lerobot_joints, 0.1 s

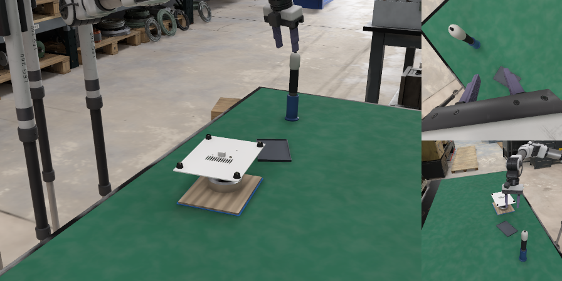R joints 25 105 -90 84 -72 76 -9, 801 235 291, 9 24 -97, 93 -36 -1, 52. Torso joints 678. Base. Camera 1332 -1239 670, -43 81 -40, 88 47 -1
{"j1.pos": 24.6, "j2.pos": 104.9, "j3.pos": -90.4, "j4.pos": 84.3, "j5.pos": -72.5, "j6.pos": 76.3, "j7.pos": -9.2, "grip.pos": 47, "t1.pos": 678.2, "forward.pos": 0.0, "left.pos": 0.0, "turn_left.pos": 0.0}

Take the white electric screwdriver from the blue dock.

{"j1.pos": 12.7, "j2.pos": 106.9, "j3.pos": -94.1, "j4.pos": 76.2, "j5.pos": -72.2, "j6.pos": 81.3, "j7.pos": -2.3, "grip.pos": 47, "t1.pos": 678.2, "forward.pos": 0.1, "left.pos": -0.1, "turn_left.pos": 0.0}
